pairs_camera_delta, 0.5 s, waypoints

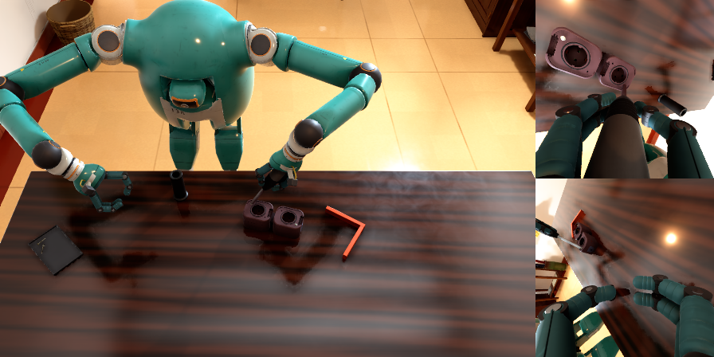R -400 59 1271, 70 51 51, -63 77 9, 20, tips 0 -19 129, 12 18 131, -12 18 131. L 3 13 1294, -42 54 73, -90 -13 -42, 24, tips 0 20 145, 12 -20 147, -12 -22 147. Base. Camera 1935, 1 -64 -77

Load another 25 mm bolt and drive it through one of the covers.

R: position x=+0 y=+0 z=+1 thumb thumb_x=+0 thumb_y=+0 thumb_z=+0 index index_x=+0 index_y=+0 index_z=+0 middle middle_x=+0 middle_y=-1 middle_z=+0 | L: position x=+0 y=-4 z=-4 rotation rx=+0.1 ry=+0.0 rz=+0.0 grip=-15 thumb thumb_x=+0 thumb_y=-18 thumb_z=-8 index index_x=+0 index_y=+15 index_z=-5 middle middle_x=+0 middle_y=+15 middle_z=-5
